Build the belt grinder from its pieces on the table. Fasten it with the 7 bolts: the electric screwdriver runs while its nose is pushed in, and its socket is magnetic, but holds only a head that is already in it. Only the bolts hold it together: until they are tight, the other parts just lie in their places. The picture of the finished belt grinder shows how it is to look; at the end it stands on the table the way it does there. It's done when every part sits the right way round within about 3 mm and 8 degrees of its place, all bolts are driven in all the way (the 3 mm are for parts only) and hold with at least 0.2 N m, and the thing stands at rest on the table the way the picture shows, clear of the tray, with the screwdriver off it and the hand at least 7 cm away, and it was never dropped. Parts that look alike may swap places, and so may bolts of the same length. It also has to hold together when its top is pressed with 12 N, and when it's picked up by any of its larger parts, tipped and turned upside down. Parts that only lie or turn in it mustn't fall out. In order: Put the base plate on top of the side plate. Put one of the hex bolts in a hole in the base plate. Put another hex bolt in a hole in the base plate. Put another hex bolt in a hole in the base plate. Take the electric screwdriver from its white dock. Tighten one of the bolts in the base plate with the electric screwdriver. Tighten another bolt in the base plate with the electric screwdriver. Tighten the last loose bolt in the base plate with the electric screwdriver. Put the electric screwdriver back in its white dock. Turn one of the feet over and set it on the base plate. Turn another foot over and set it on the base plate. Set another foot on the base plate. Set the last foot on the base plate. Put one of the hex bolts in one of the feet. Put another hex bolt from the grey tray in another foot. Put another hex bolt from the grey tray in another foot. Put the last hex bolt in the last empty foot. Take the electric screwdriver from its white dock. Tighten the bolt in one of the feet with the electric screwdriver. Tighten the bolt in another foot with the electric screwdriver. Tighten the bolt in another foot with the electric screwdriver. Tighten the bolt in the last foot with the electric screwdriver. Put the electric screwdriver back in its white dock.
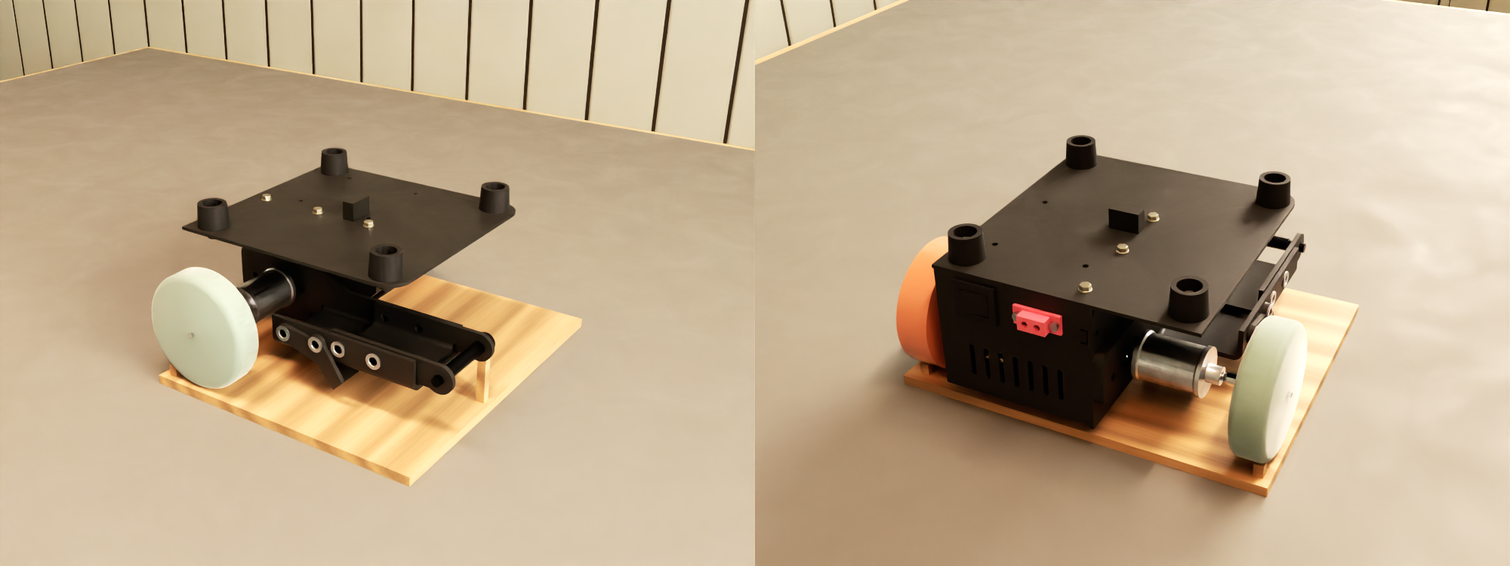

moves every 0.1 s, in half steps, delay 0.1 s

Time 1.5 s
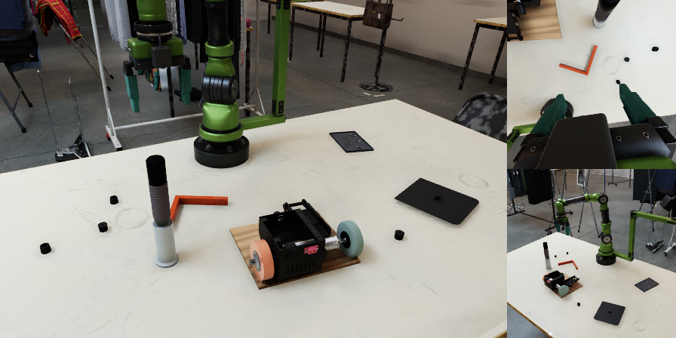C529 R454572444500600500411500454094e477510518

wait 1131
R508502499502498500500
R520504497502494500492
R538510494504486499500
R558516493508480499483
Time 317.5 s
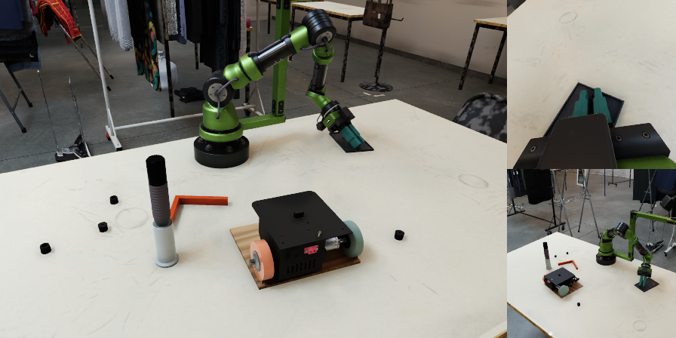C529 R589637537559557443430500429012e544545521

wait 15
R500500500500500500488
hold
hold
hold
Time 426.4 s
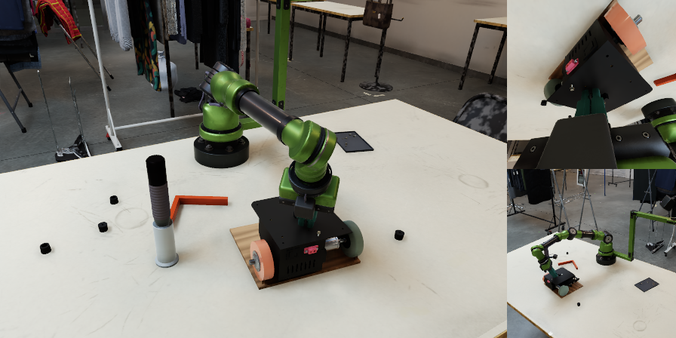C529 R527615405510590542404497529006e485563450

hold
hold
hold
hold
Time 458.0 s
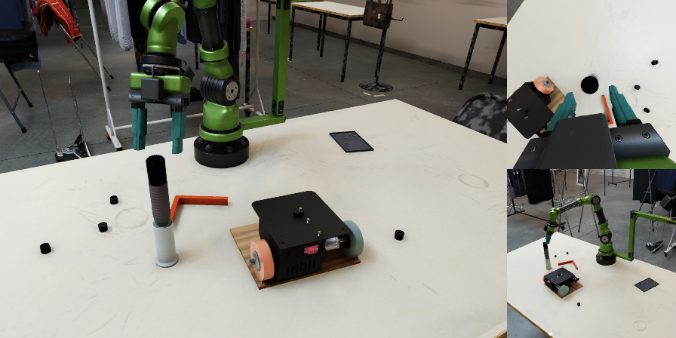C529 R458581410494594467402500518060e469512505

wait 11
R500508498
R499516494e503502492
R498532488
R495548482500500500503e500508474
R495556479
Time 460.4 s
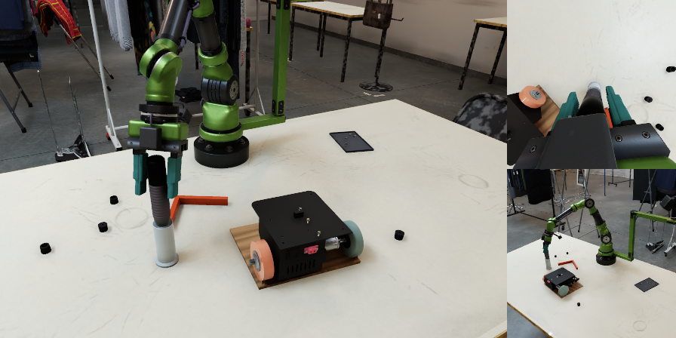C529 R457600403494594466401500517050e468516494

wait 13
R500500500500500500460
R500500500500500500460
R500500500500500500460
hold
R500500500500500500460
R500500500500500500490
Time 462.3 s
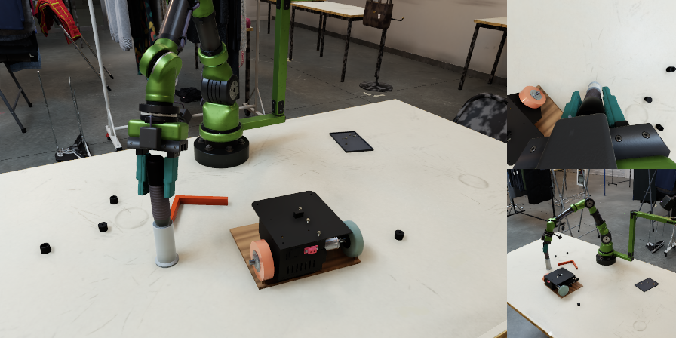C529 R457600403494594466401500517038e468516494

R500500500500500500490
R500500500500500500490
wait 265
R500496500
R500492500
R500478500
R500462500
R500446500
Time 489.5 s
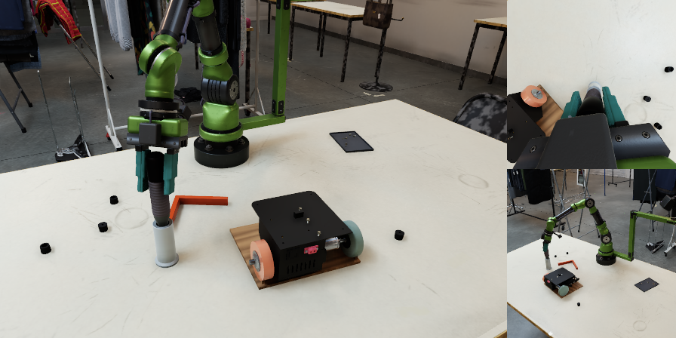C529 R457597403494594467401500517038e468516494

R500434498
R500426498
R504424501
R518426501
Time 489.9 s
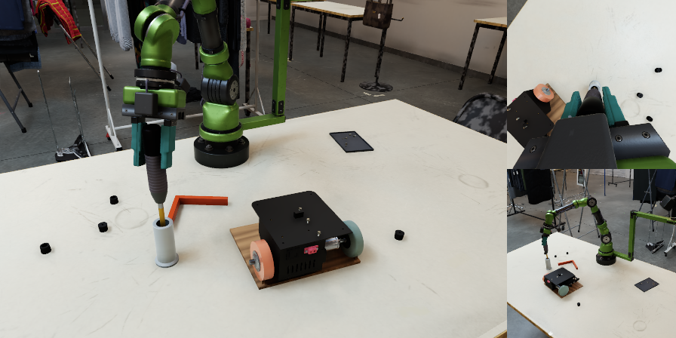C529 R457583403494594467401500517038e470514497

R534434499
R557448502
R578464505500502500500
R592478507
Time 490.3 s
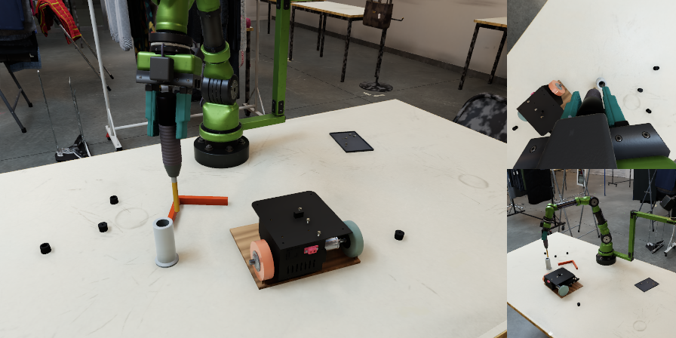C529 R465571403494594467401500517038e473513500

R600486507502500500500
R602492509
R600498509
R601500511
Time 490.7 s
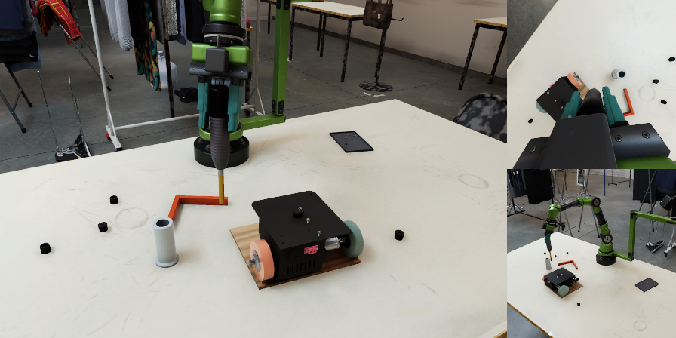C529 R489568405493594467402499518038e477513500

R599502514
R597502514
R595502514
R585502512498498498500
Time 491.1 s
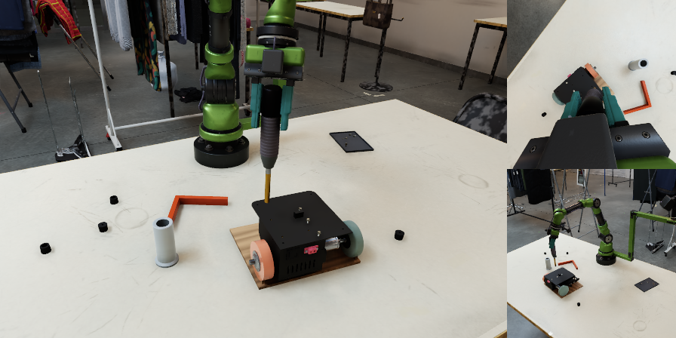C529 R510568408493594468402499518038e482514498

R570502510
R548500507
R529498506
R512498502
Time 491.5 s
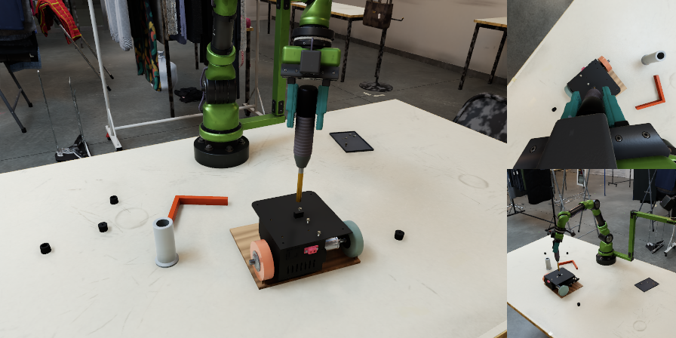C529 R524569409494594466402500517038e486515495

R504498501
hold
hold
R500498500
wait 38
R502500498
R505504493
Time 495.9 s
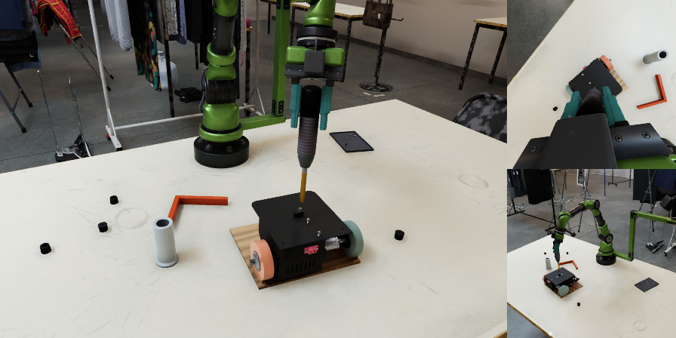C529 R525569410494594466402500517038e487515495

R510510486
R513518480e504512473
R513522480
R510518482
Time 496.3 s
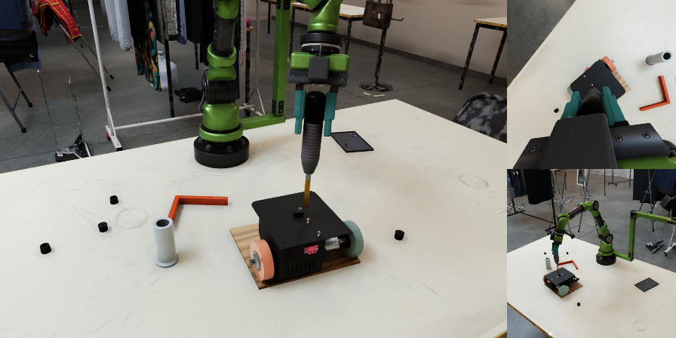C529 R527572407494594467401500517038e488517491

R507512491
R503508495
R502504500
hold
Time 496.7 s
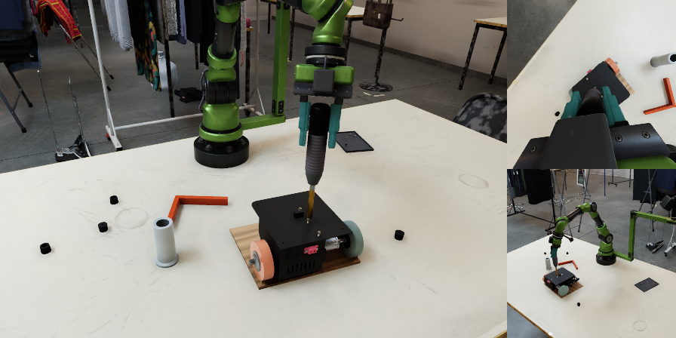C529 R528575404494594466402500517038e488518488

hold
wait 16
R498498500
R496498501
R496498503
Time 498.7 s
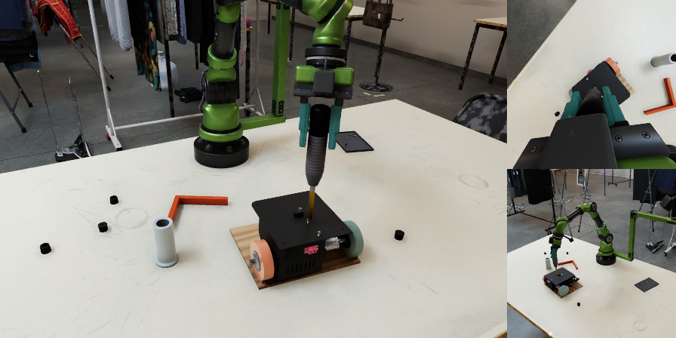C529 R528576404494594466401500517038e488518488

hold
hold
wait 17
R500498498
hold
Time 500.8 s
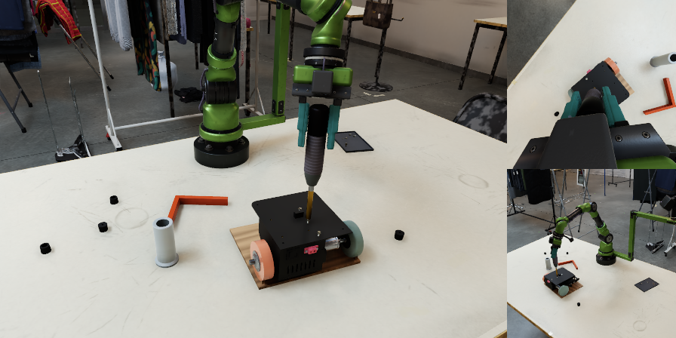C529 R528576404494594466401500517038e488518489

hold
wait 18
R500504500
R500510500
R498512500
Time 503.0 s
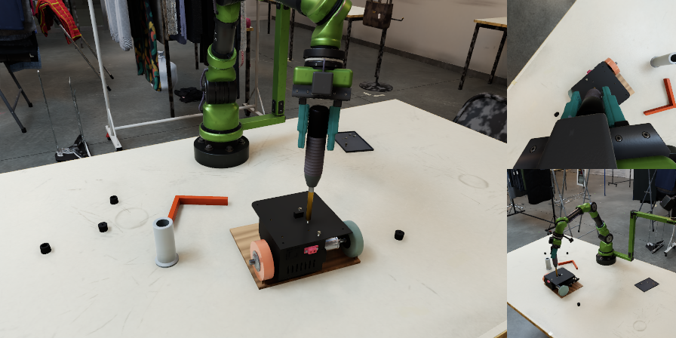C529 R528576404494594466401500517038e488518488

R498516500
hold
R500512500
R500512500500500502500
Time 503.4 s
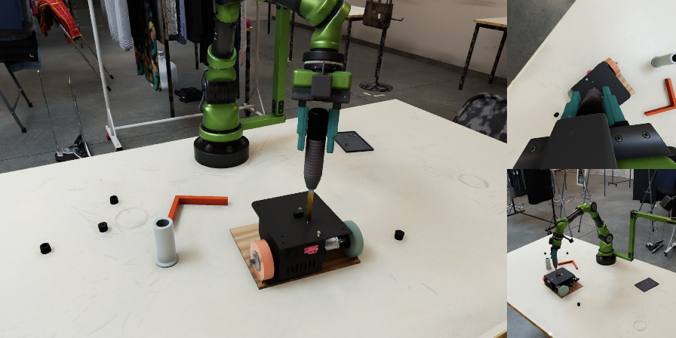C529 R528577404495594466401500517038e488518488

hold
R498512500
R498512500
R498512500
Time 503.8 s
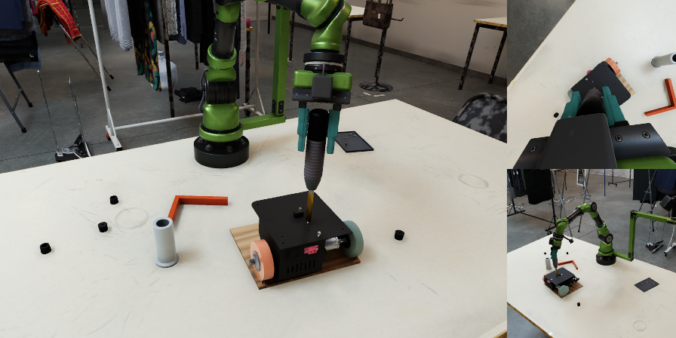C529 R528578404494594466401500517038e488518488

R498514500
hold
R498514500
hold
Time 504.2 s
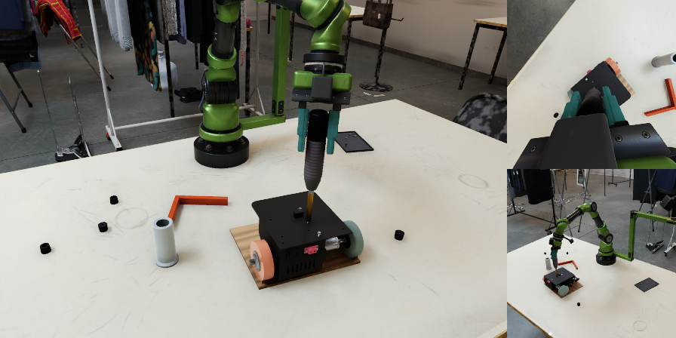C529 R528578404494594466401500517038e488518489

R498516500
hold
hold
hold
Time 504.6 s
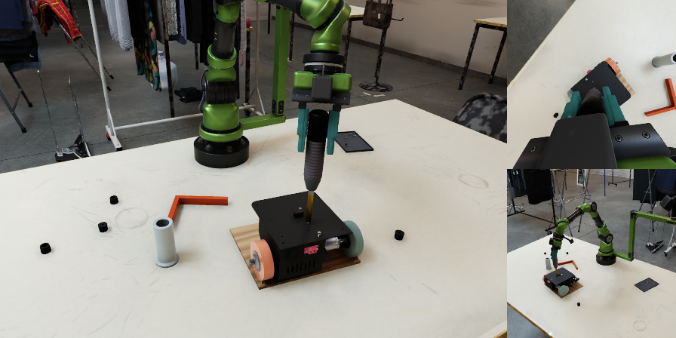C529 R528578404494594466401500517038e488518489

hold
hold
R498516500
hold
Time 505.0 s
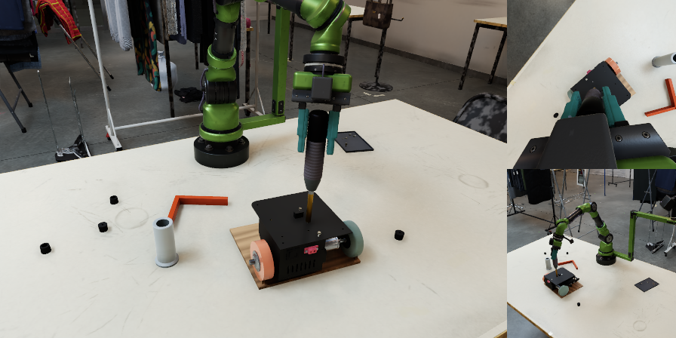C529 R528578404494594466401500517038e488518489

hold
R498516498
hold
R498516500
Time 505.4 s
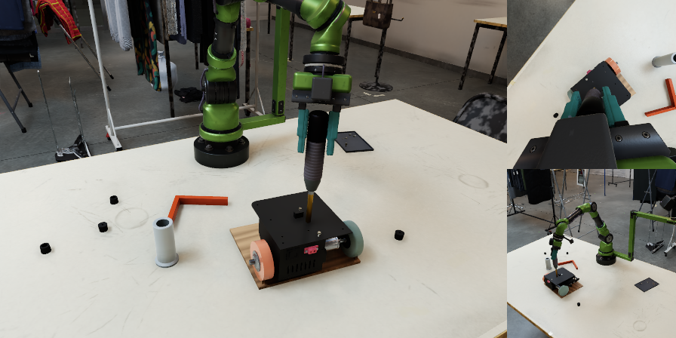C529 R528578404494594466401500517038e488518488

hold
hold
hold
hold
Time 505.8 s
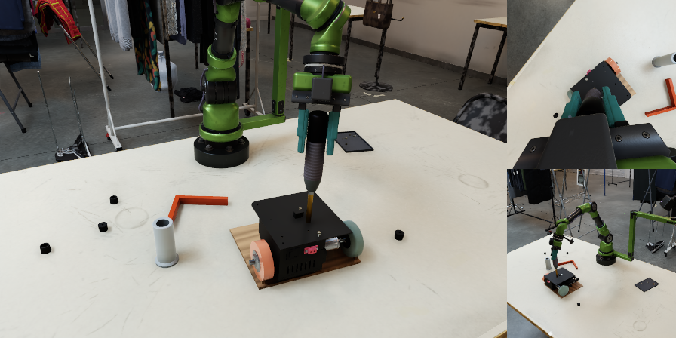C529 R528578404494594466401500517038e488518489

hold
R498516500
hold
hold
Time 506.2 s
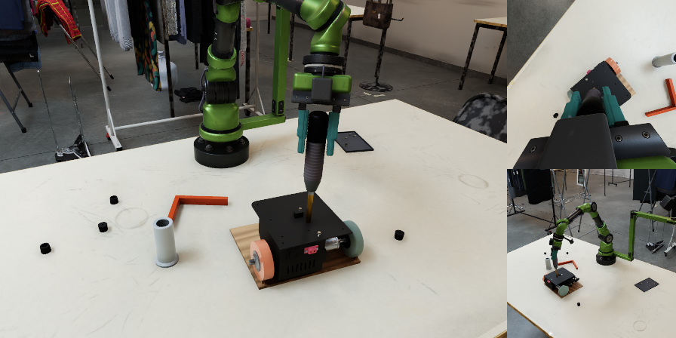C529 R528579404494594466401500517038e488518489

hold
hold
hold
hold
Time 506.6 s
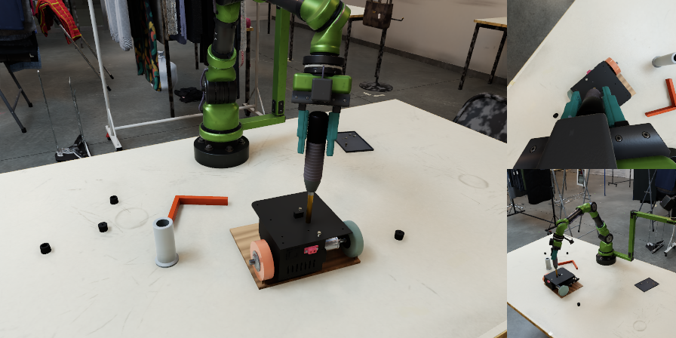C529 R528579404494594466401500517038e488518489

hold
R498516500
hold
R498514500
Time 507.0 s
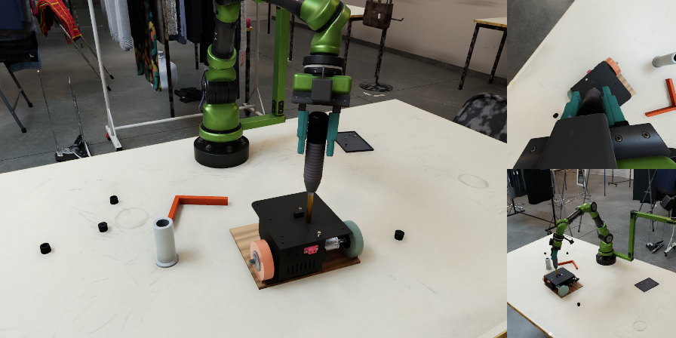C529 R528579404494594466401500517038e488518488

hold
hold
hold
hold
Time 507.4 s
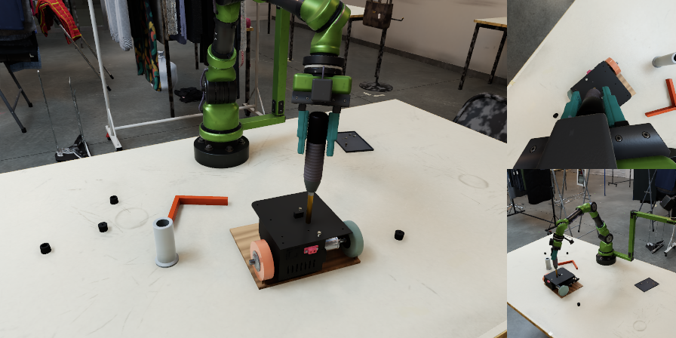C529 R528579404494594466401500517038e488518488

hold
hold
hold
Re552496527
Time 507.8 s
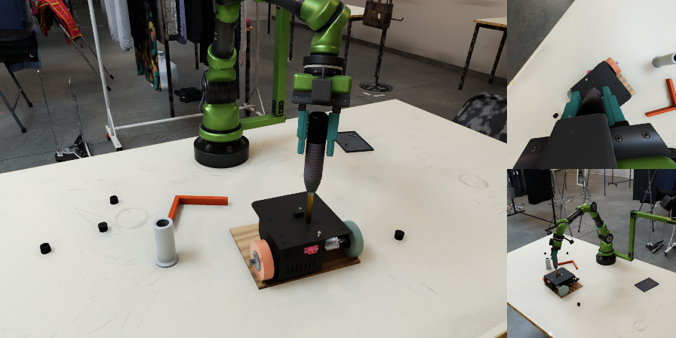C529 R528579404494594466401500517038e488518488

hold
hold
hold
hold
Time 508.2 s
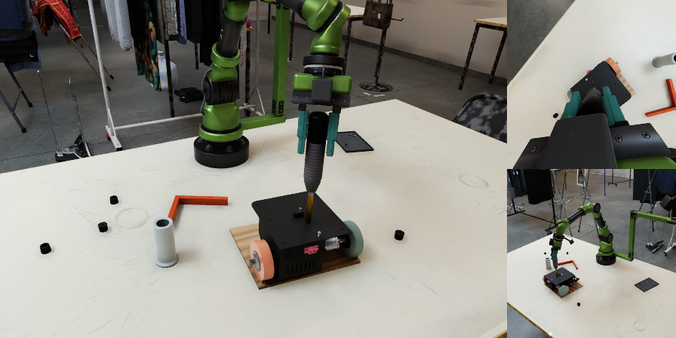C529 R528579404494594466401500517038e494518492

hold
hold
hold
hold
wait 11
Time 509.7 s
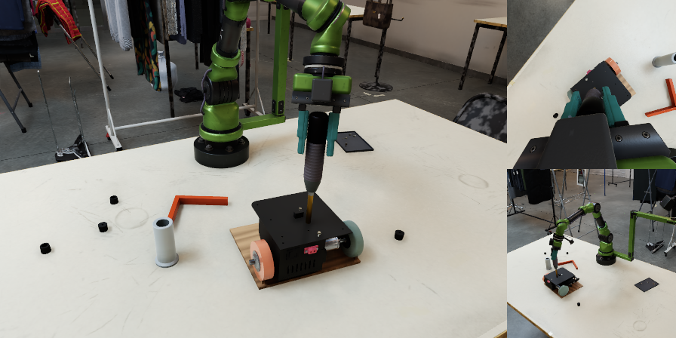C529 R528579404494594466401500517038e494518492

hold
hold
hold
hold
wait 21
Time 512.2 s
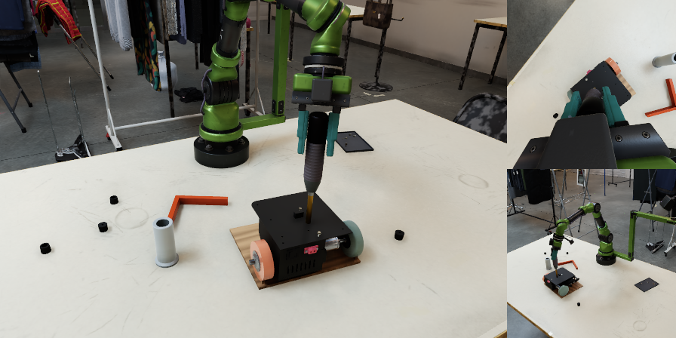C529 R528579404494594466401500517038e494518492

R498514500
hold
hold
hold
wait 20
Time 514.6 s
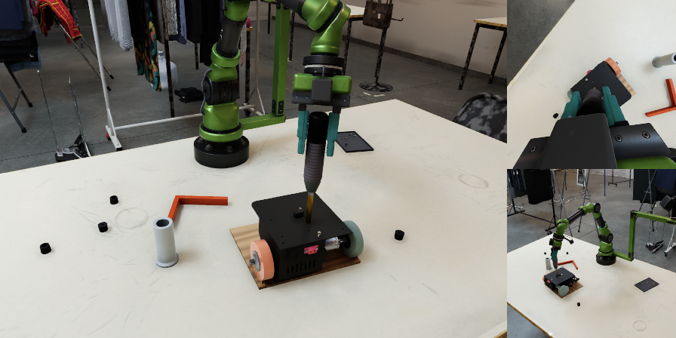C529 R528579404494594466401500517038e494518492

hold
hold
hold
hold
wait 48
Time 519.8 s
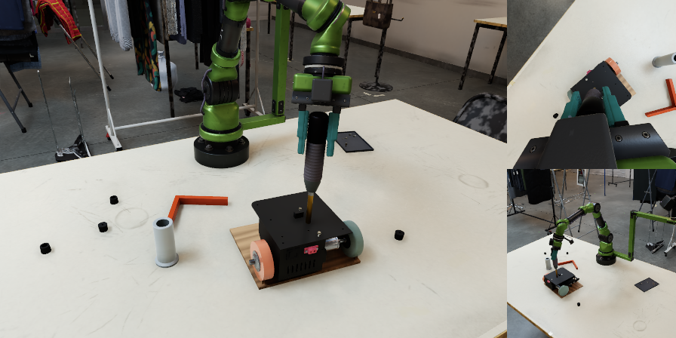C529 R528579404494594466401500517038e494518492

hold
hold
hold
hold
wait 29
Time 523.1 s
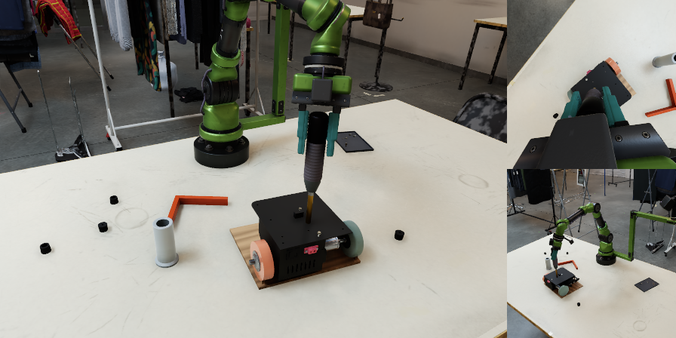C529 R528579404494594466401500517038e494518492

hold
hold
hold
hold
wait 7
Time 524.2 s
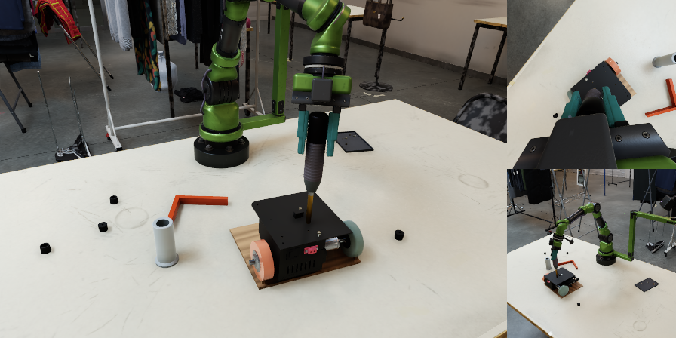C529 R528579404494594466401500517038e494518492

hold
hold
hold
hold
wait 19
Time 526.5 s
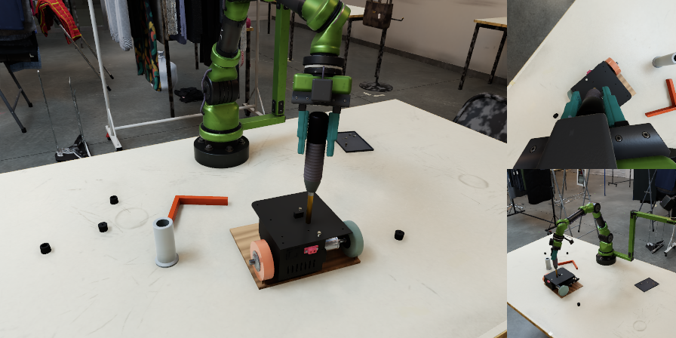C529 R528579404494594466401500517038e494518492

hold
hold
hold
hold
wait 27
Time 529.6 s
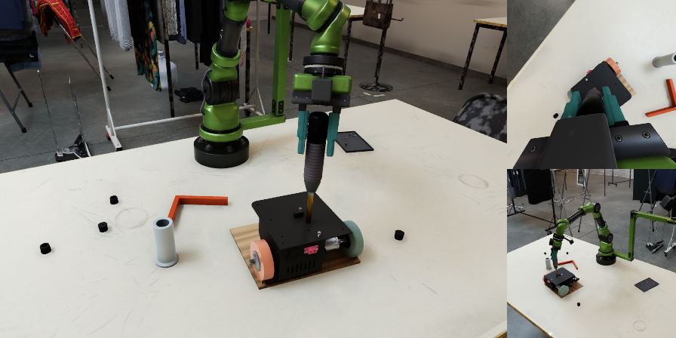C529 R528579404494594466401500517038e494518492

R498512500
R498510502
R498502502
R498494502
R498480500
R498466498500502500500
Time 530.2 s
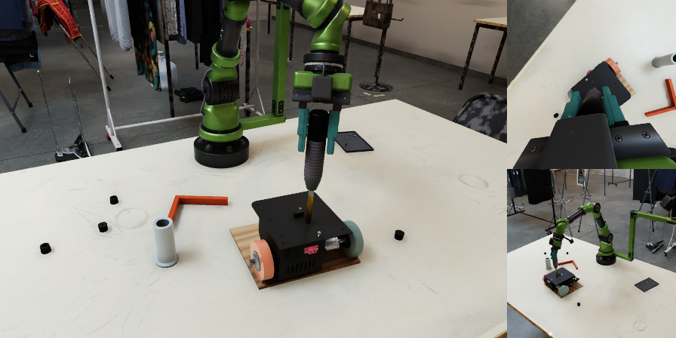C529 R528578404494594465401500517038e494518492

R499456492
R502462488
R504474483
R504484483
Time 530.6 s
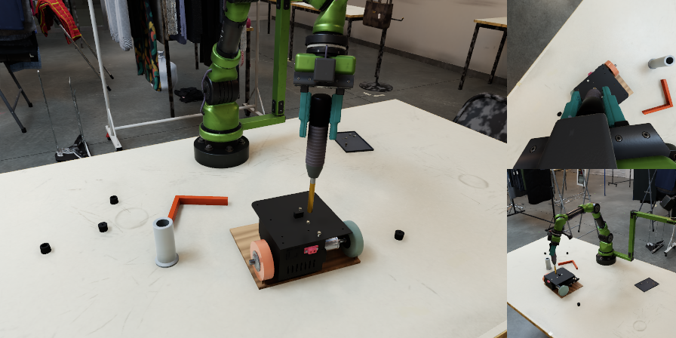C529 R528570402494594466402500518038e495518491

R502492488
R501500490
R501502494500500502500
hold
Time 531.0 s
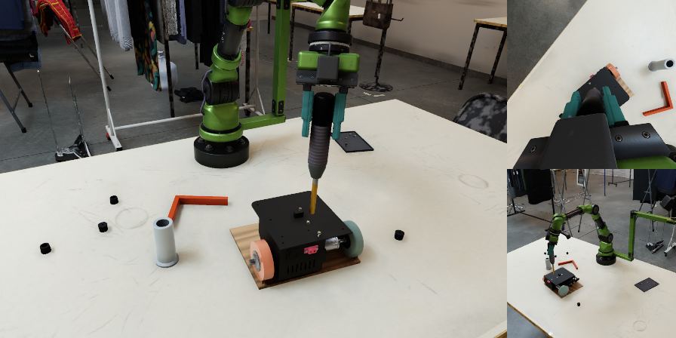C529 R528569400494594466402500518038e496520489

hold
hold
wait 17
R504502497
R507506493
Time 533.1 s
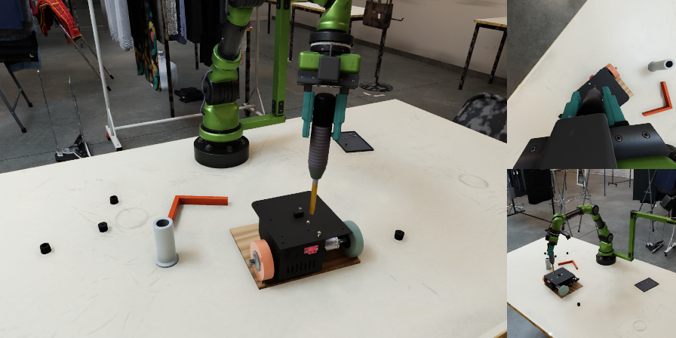C529 R529569399493594466402499518038e497520488

R510512484
R513520476500500498500
R511522478
R508518487
